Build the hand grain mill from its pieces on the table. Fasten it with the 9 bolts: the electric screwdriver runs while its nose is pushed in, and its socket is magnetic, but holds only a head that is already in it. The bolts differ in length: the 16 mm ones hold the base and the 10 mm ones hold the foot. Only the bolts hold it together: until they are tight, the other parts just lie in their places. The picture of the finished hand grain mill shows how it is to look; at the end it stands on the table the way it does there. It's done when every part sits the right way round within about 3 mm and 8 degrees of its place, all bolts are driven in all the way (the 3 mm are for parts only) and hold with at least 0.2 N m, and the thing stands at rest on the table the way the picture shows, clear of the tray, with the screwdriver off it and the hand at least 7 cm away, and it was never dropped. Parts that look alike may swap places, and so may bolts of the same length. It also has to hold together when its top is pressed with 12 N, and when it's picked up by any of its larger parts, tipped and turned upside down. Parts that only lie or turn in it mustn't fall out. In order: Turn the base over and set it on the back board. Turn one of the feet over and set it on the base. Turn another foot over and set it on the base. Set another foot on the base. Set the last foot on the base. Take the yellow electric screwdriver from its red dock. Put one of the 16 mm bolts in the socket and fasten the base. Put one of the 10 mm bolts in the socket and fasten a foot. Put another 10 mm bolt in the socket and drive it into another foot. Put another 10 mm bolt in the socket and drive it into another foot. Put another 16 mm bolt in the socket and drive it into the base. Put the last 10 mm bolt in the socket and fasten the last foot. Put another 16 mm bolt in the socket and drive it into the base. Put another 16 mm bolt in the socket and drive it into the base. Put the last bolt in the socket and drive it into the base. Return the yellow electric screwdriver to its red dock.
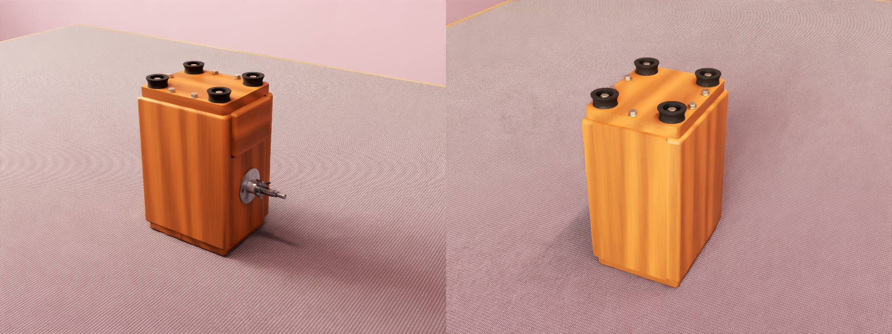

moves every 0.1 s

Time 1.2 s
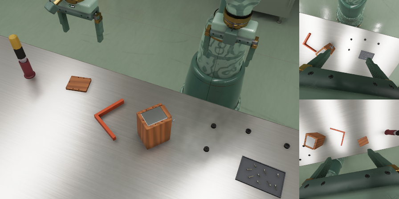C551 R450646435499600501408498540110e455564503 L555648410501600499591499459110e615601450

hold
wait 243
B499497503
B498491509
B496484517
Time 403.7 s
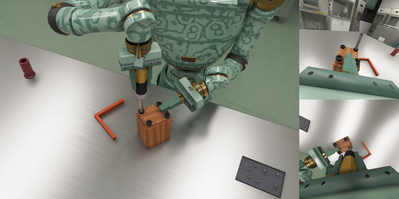C551 R495663397502599488403499476034e436635440 L510694398413522457456500590000e592715476

R499492498 L500515500e504501498
R500485498 L500512500
R500480499 L501509500
R500481499 L502505501
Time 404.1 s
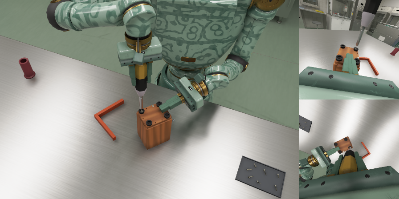C551 R495657396501599488403499476034e436630440 L510694398413524457456500590000e593715475

R500486500 L505499503
R500491500 L510493506
L518487510e504500506
L525487514500500498500e507501510
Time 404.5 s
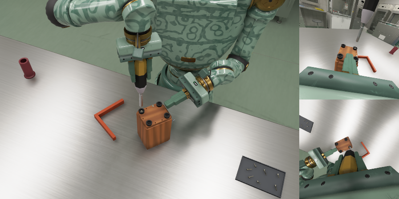C551 R494654396502599488403499476034e437627440 L515691401414527457456500590000e594715476

L529489516499501497500e506501514
L528494515499503495500e502501512
L522498511498504492500e497500505
L514501507498504491500e495499500
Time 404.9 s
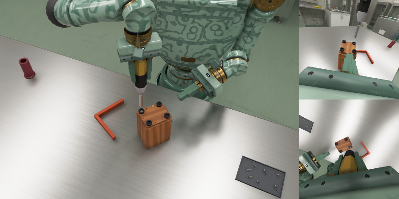C551 R495654396502599488403499476034e437627440 L526689406415533460459506591000e595716480

L506501503
hold
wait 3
L501500501
hold
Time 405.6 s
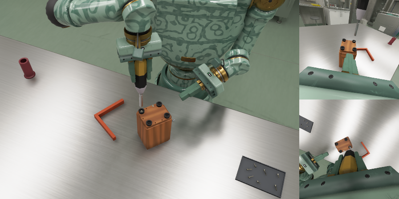C551 R494655396502599488403499476034e437627440 L527689406415536461461507592000e594715480

hold
hold
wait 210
L501500500499501499500
L503501499499501497500e499500496
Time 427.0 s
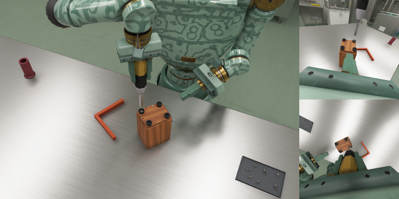C551 R494655396502599488403499476034e437627440 L527689406415536461461508592000e594715480

L507503496498502494500e498500491
L512505493497504491500e498499485
L516507489497506488500e501498478
L521510485496507485500e504497472
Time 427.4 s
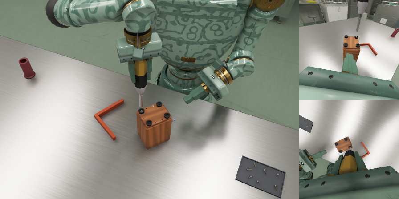C551 R494655396501599488403499476034e437627440 L531691403418545464468516593000e594715474

L524512482496508483500e510496468
L526514479496508482500
L527514476496508482500
L529516473497508482500
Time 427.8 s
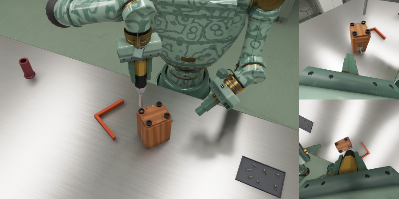C551 R494655396502599488403499476034e437627440 L541697394427562470484528595000e601713460

L530516470497508483514e524488465
L531517469497509483512
L532517468498509483500e518484470
L533517467498509482500
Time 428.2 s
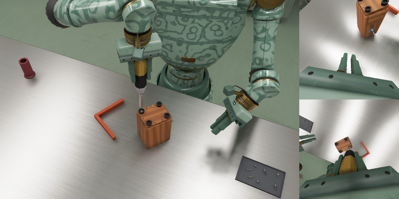C551 R494655396501599488403499476034e437627440 L554704381441577476504533594012e610707446

L533518466498508482500
L534519466499508482500e508483474
L534519466500509483500
L535520466501509483500
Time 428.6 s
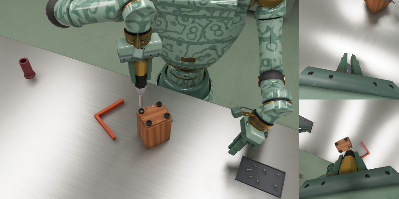C551 R495655396501599488403499476034e437627440 L567712366459589481524530592012e614700435

L536520467501509482500
L535519470502509482500
R500498501 L533518474503509483500
L531518479504508484500
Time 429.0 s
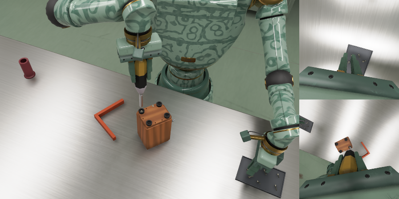C551 R495655396501599488403499476034e437627440 L582720353480597490543518588012e614690424

L528516485505508485500
L523513491505508487500
L516509496505506490500
L509506500503504493500
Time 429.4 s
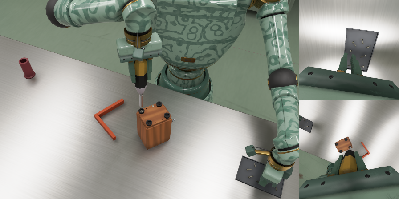C551 R495655396501599488403499476034e437627440 L592726348498600499554502584012e613683418

L505503501501502496500
hold
hold
L500499501500500500500
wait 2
L500499500
hold
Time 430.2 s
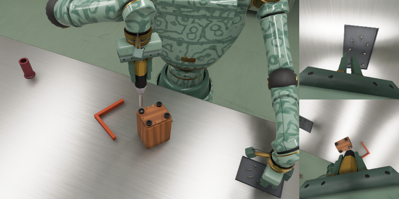C551 R495655396501599488403499476034e437627440 L593727348501600500556499583012e612682418

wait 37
L499500501
L498501502
L497503503
L497506503
